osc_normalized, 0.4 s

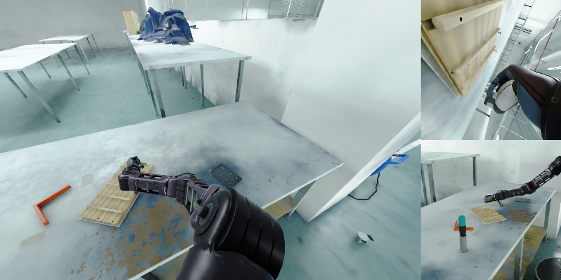R 581 -447 68, -4 -89 -44, 100 -2 -6, 0, tips 14 34 90, 16 45 92, 5 36 61, -9 34 53, -18 33 48. Base. Head -70 39. Camera 80 -83 639, 26 -73 -63, -94 -33 0

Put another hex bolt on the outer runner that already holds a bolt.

[0.005, -0.007, -0.010, -0.028, 0.001, 0.000, 1.00, 0.000, 0.000, 0.000, 0.000, 0.000, 0.000, 0.000, 0.000, 0.000, 0.000, 0.000, 0.000, 0.000, 0.000, 0.000, 0.000, 0.000, 0.000, 0.000, 0.000]
